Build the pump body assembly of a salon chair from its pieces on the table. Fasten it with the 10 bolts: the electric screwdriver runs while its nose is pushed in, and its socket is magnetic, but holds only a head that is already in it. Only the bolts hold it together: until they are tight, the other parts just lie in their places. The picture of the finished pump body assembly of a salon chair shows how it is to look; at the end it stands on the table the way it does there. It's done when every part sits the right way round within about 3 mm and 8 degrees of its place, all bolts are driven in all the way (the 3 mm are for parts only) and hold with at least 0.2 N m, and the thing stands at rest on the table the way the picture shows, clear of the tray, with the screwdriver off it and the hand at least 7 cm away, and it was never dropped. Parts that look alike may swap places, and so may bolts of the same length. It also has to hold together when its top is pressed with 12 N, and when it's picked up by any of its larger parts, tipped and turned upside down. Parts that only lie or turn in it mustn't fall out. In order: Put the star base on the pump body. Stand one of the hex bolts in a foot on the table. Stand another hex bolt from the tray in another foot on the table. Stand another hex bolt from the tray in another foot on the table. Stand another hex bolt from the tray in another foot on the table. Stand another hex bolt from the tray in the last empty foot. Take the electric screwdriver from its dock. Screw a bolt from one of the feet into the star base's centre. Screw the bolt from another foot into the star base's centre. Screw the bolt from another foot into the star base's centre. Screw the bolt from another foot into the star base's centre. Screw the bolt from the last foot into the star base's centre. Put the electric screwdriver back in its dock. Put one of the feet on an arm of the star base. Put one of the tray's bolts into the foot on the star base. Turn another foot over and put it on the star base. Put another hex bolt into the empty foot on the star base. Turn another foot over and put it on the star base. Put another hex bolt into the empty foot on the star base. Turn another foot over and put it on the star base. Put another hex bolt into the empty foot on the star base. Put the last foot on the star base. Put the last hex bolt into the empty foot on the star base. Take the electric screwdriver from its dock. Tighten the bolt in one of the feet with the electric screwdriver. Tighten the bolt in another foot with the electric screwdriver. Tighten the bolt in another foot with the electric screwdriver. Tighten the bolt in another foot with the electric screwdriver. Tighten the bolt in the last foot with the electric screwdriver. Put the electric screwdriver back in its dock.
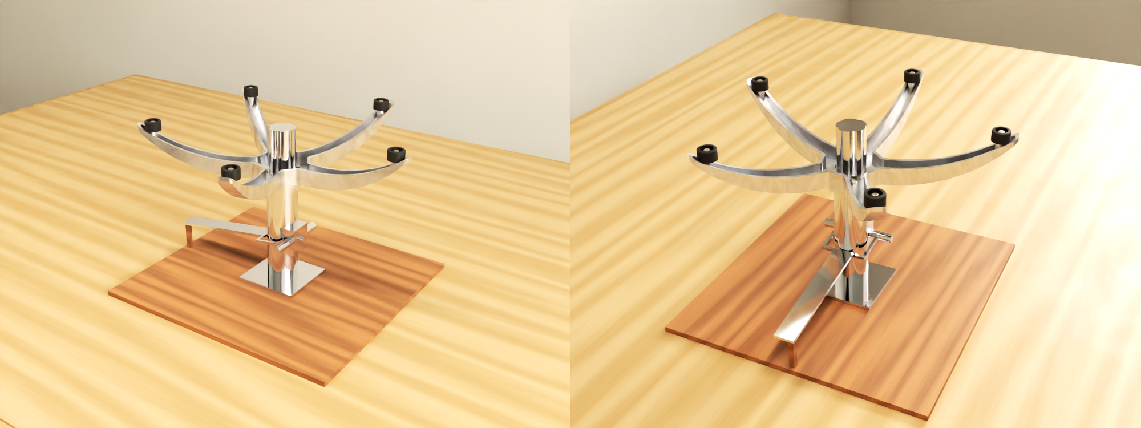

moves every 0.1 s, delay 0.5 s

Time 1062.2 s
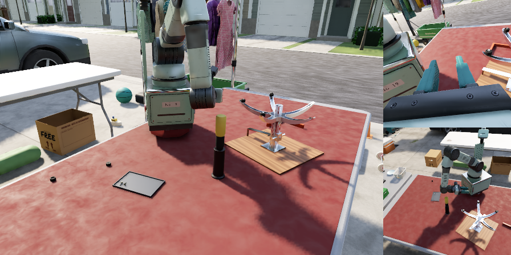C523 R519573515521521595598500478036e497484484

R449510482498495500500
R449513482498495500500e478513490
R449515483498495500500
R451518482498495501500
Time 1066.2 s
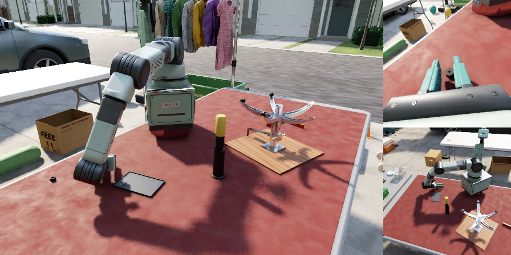C523 R422627478492534594600500509027e453542466

hold
hold
hold
hold
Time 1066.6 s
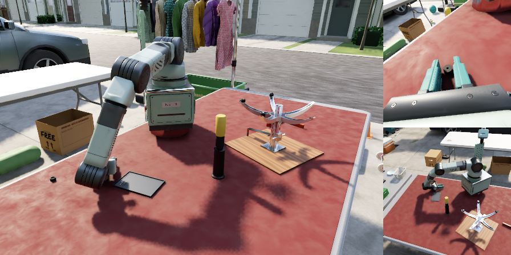C523 R423630478492534594600500509027e453545466

hold
hold
R500500500500500500496
hold
hold
R500500500500500500496
hold
R500500500500500500496
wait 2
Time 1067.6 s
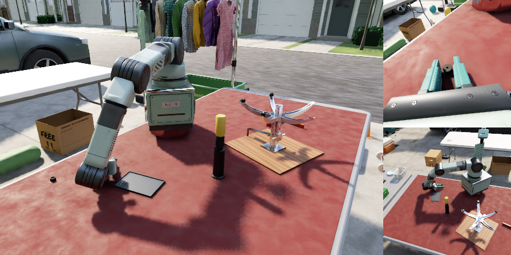C523 R423630478492534594600500509023e453545466

hold
R500500500500500500496
hold
hold
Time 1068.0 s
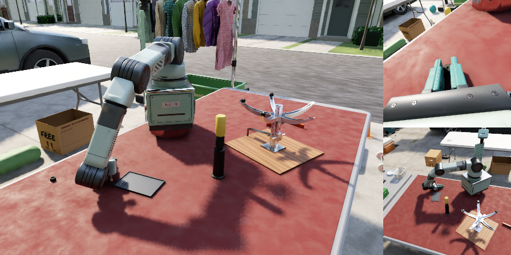C523 R423630478492534594600500509017e453545466

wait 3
R500499500498500500500
R500497500496500500500
R500496500493500500500
R500497501490500499500
R500498501486500499500
R500499501483500499500e494459505
R500499500482500499500
R500499500482500499500
R500499501481500498500
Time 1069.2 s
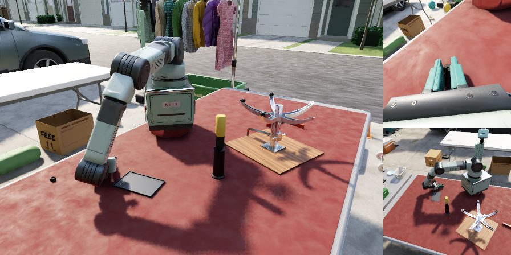C523 R423629478492539592600500509017e453541466

R500499501481500498500
R499499501481500499500
R500499500482500499500
R500500500482500499500
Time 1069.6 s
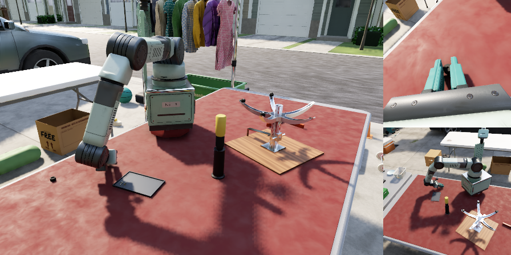C523 R423629479493558581600500509017e451525467

R499501501482500498500
R500502501482500498500
R500502500482500498500
R500501500482500499500
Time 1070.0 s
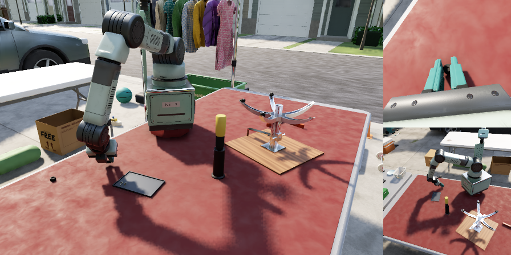C523 R422628479494578562600500509017e449510472

R499501500482500499500
R500502500482500499500
R500502500481500498500
R501502500481500498500
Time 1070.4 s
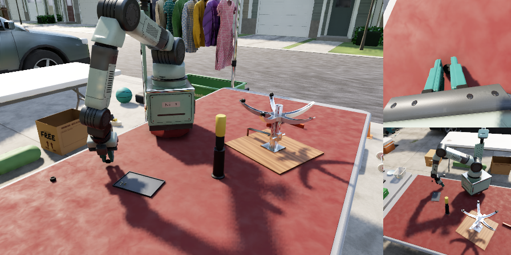C523 R422629479496592540600500509017e444499478

R500502499481500499500
R501503499482500499500
R500502499483500498500
R500502500485500498500
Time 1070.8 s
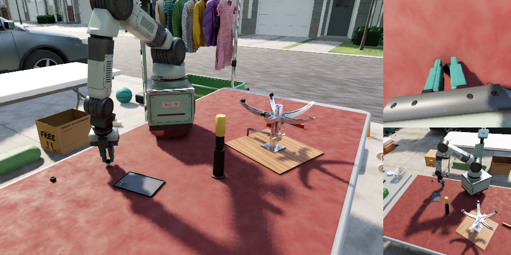C523 R422630479498599515600500509017e437493485

R500502500488500499500
R500502500493500500500
R500502500496500500500
R500501500
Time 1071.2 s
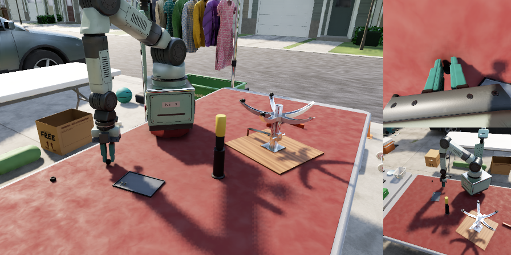C523 R423630479500599489600501509017e425491495

hold
hold
hold
hold
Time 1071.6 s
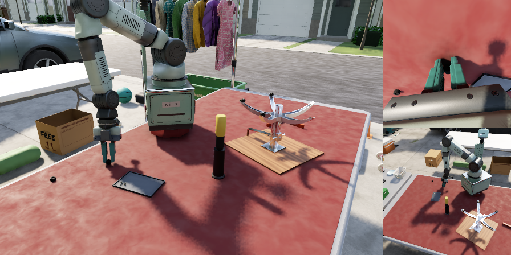C523 R423631478502596472600500509017e415494503

R500501500
R500502500
R500503500
R500503500
hold
R500501500
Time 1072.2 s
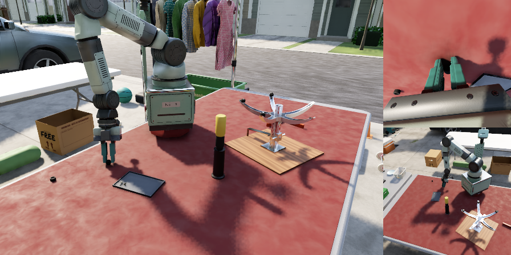C523 R423631478502596471600500509017e414494503

hold
R500500500
hold
hold
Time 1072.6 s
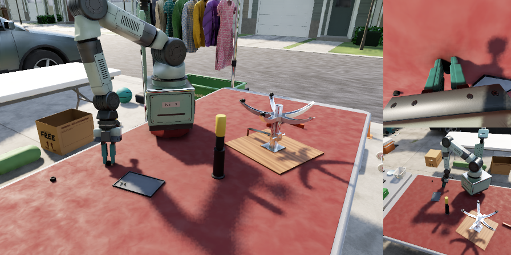C523 R423633478502596471600500509017e413495503

hold
hold
hold
hold
hold
R500500500500500500515
R500500500500500500508
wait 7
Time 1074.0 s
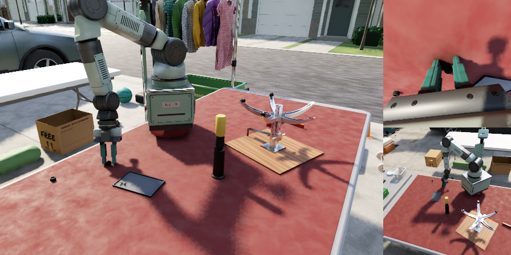C523 R423633478502596471600500509025e413496503

hold
R500500500501500500500
R500498500503500500500
R500497501507500500500
R499497501511500501500
R499498500514500501500
R500498501517500501500
R500498500519500502500
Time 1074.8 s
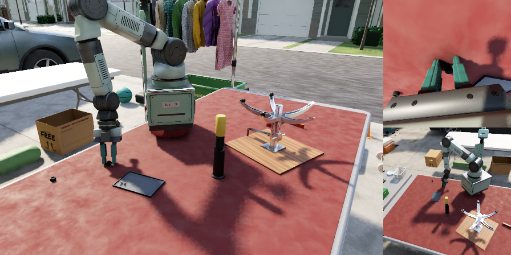C523 R423633478502596472600500509025e413495502

R500498499520500502500
R500499499521500502500
R500499500520500502500
R500499500520500502500
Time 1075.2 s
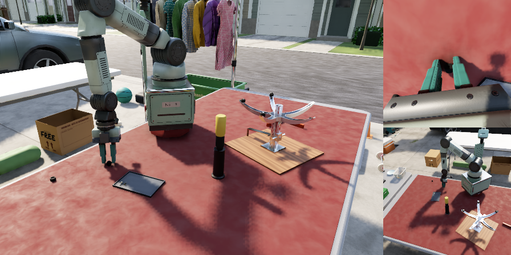C523 R422632479501599487600500509025e421492497

R500499501520500501500
R500499500520500501500
R500498500520500502500
R500498501520500502500
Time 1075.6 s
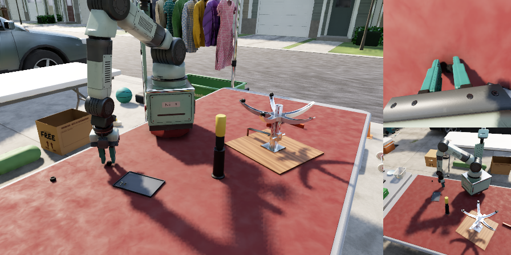C523 R422631479498599516600500509025e436493486

R501499500520500502500
R501500499520500501500
R501500499520500501500
R499500500520500502500
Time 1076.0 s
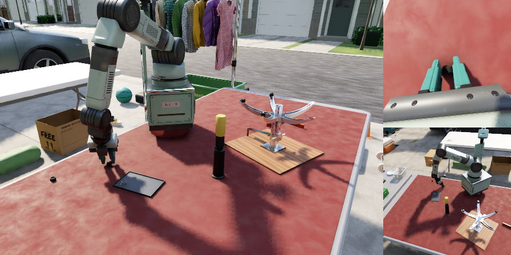C523 R422630479496590543600500509025e445500477

R500500499520500502500
R500500499519500501500
R500500500517500501500
R500500500514500501500
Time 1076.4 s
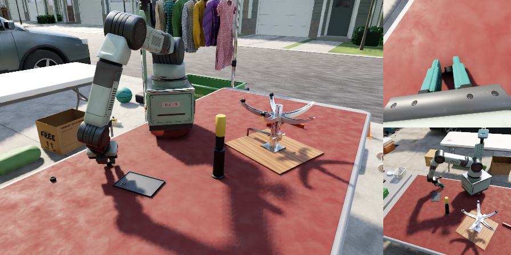C523 R423630479494575566600500509025e450512470

R500500499510500501500
R500500500505500500500
R500500500502500500500
hold
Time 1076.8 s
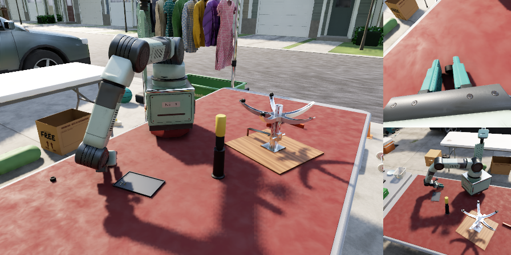C523 R422630478492553584600500509025e453529466

hold
hold
hold
hold
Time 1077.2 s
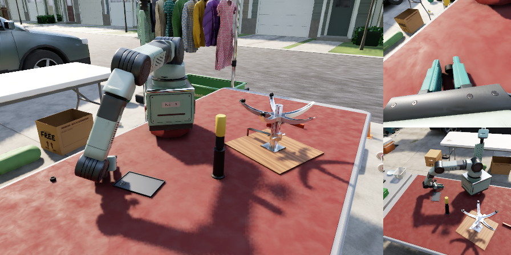C523 R423630478492543590600500509025e454539466

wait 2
R500500500500500500496
hold
R500500500500500500496
R500500500500500500496
hold
R500500500500500500496
hold
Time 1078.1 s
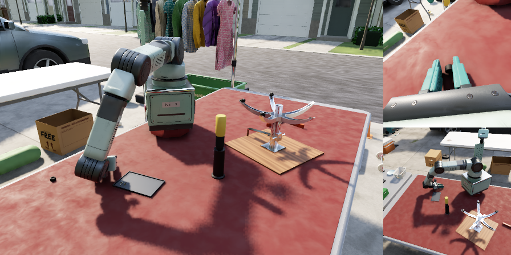C523 R422630478492543590600500509021e454539466

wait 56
R500496500
R501491500
R504484500499499501500
R509479501498498502500
R516474502496497503500
R522471502495495504500
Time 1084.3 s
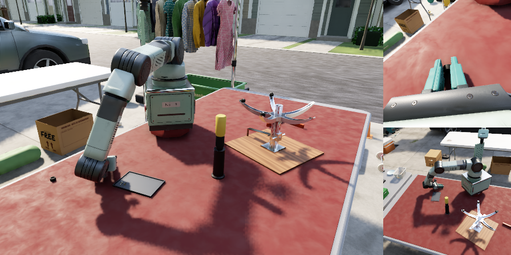C523 R422630478492543590600500509018e454539466

R529468501493494506500e531449505
R535467500492493507500
R538469500490492506500
R540472501489492506500
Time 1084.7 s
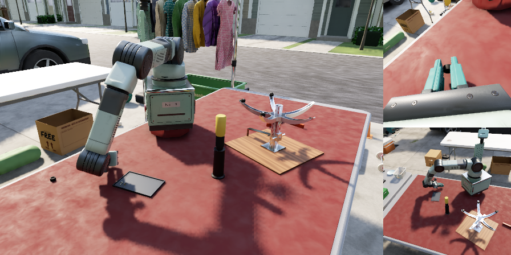C523 R424624478490544589599502510018e456532465

R542474502488492506500
R544476501488492506500
R546477500488492505500
R547478499487492504500
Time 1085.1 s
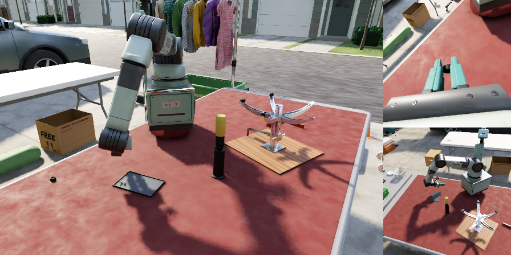C523 R436611479479551583598511518018e469511467

R548479499486492503500
R548480500486492503500e528469535
R548482500486493502500
R549482499486493501500
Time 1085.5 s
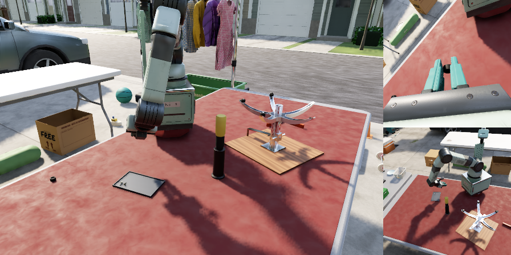C523 R453600480465562570594523527018e486492476

R549482499486493500500
R550482499486492499500
R551484499486493498500
R552486499486493497500
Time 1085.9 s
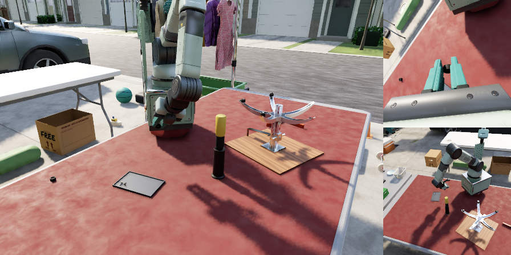C523 R473591480454572552589533532018e501478490

R553489499486493495500
R552491500486493494500
R552492500487493494500
R556491500487493493500e509495520
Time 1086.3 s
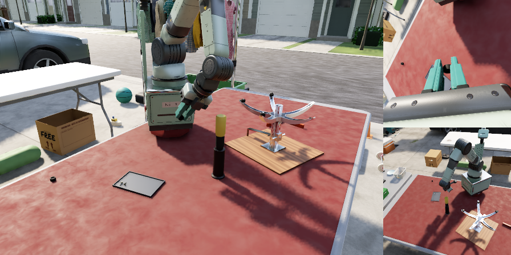C523 R493584480450581531585540534018e509469506

R554492500488494492500
R555491500488493491500
R555492501489493490500
R555493501490494489500
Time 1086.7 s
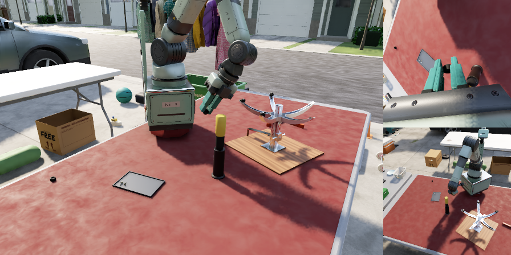C523 R514579480453588509584542534018e514464518

R558494502491494488500
R557495502491493488500
R558495503492493487500
R555496503493493487500e509504506
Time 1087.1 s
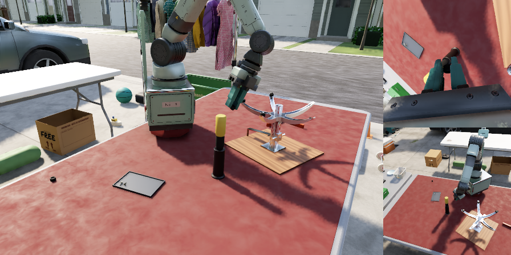C523 R538575480463592489586538535018e518463526

R557497503494493486500
R558499504495493486500
R556500503497493486500
R553502502498493487500
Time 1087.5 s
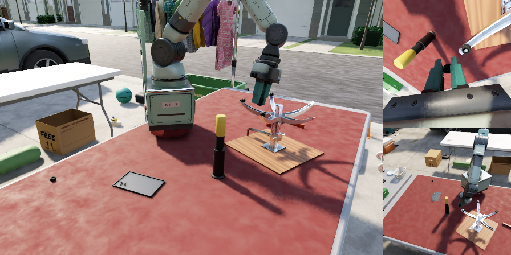C523 R561573481480594474588529539018e522463532

R544505502498494488500
R534510503499495491500
R521513502500497494500
R510514501500498497500
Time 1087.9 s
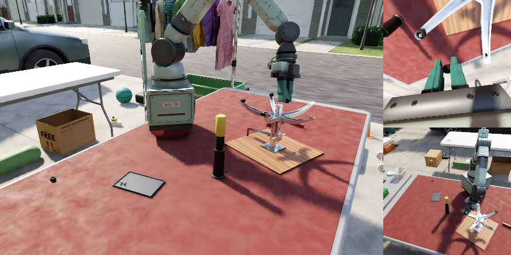C523 R585571483502594465588515545018e527466534

R503511500
R501508500
hold
R500502500
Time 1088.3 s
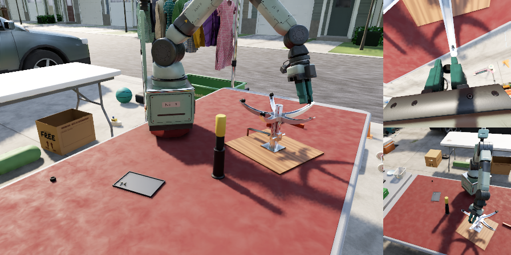C523 R604573485520591464585503552018e533471534

hold
hold
hold
hold
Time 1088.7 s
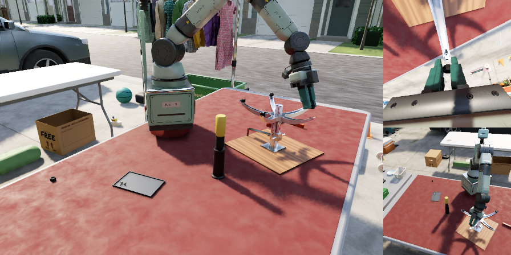C523 R607578485523591464584500554018e536473533

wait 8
R500501500
R500502499
R500504499
R500504499
R500504500
R500505500
R500506500
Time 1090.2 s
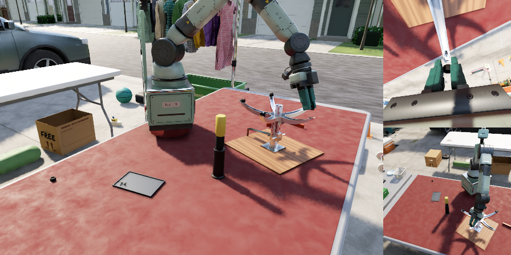C523 R607579485523591464584500554018e536474533

R500506500
R500505500
R500505500
R500505500
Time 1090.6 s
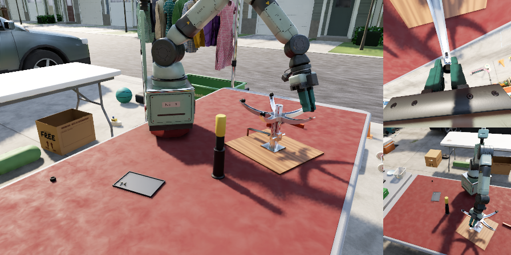C523 R607580485523591464584500554018e537474533

R500505500
R500504500
R499504500
R499503500
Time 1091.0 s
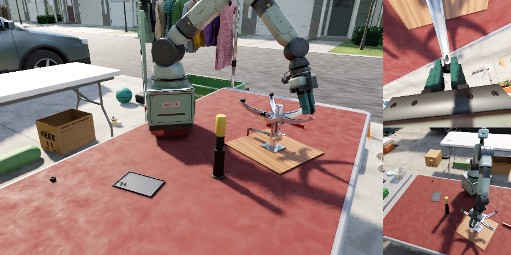C523 R607583485523591464584500554018e538476533

R500502500
hold
R500501499
hold
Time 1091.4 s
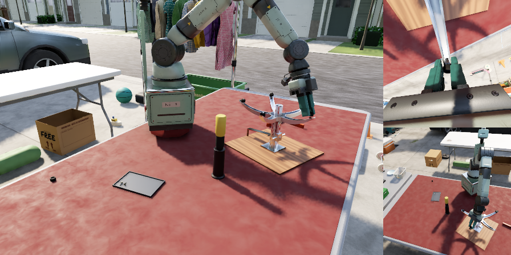C523 R607585485523591464584500554018e539477533

hold
hold
hold
hold
hold
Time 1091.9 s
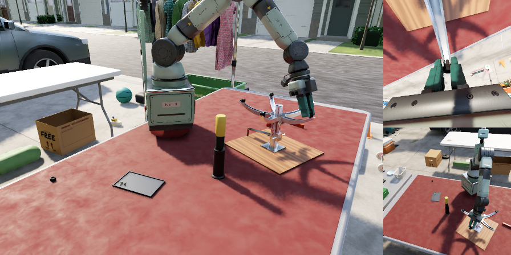C523 R607585485523591464584500554018e540477533

hold
hold
R501499501
hold
R501499501
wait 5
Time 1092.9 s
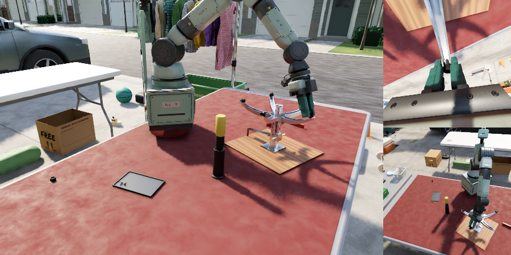C523 R607585485523591464584500554018e540477533

hold
hold
hold
hold
hold
R499501499
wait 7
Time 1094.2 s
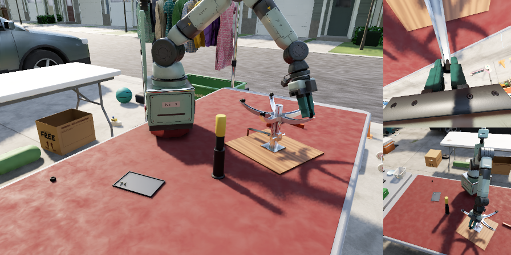C523 R607586485523591464584500554018e540477533

hold
hold
hold
R500501500
R500502500
R500503500
R500503500
R500503500
R500500500
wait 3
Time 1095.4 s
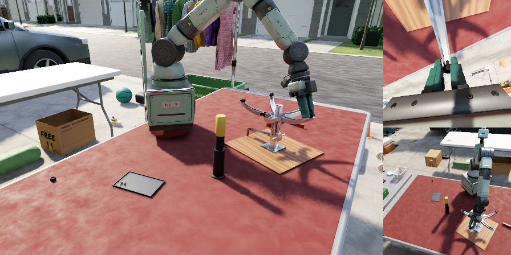C523 R607586485523591464584500554018e540477533

hold
hold
hold
R500500500500500500514
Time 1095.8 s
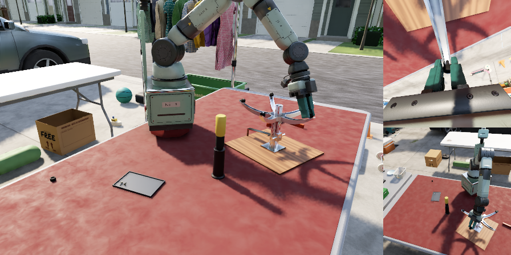C523 R607586485523591464584500554018e540477533

R500500500500500500508
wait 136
R500498500
R500494500
R498489500
R495486499500499501500
R487485497500498503508
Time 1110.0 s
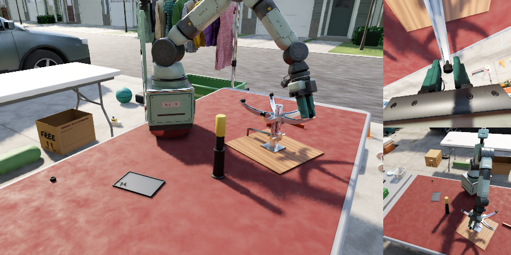C523 R607586485523591464584500554026e540477533

R477486495500497505500
R466486492500496506500
R456488489500494508500
R450488488501493509500
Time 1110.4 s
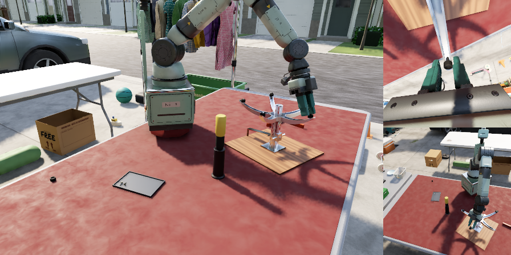C523 R606583485523591464584500554026e539476533

R450489488501493509500
R449488488502493509500
R449489489502492509500
R447489488503492508500
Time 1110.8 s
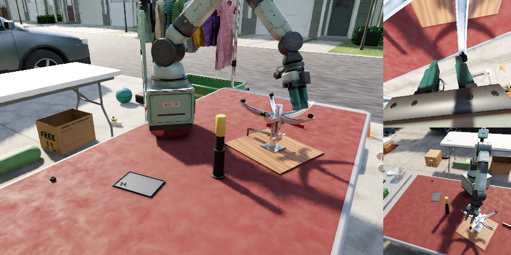C523 R595577482518592465581507558034e532470532

R447490488503493508500
R447491487503493507500
R448492488504492507500
R447493488504492506500
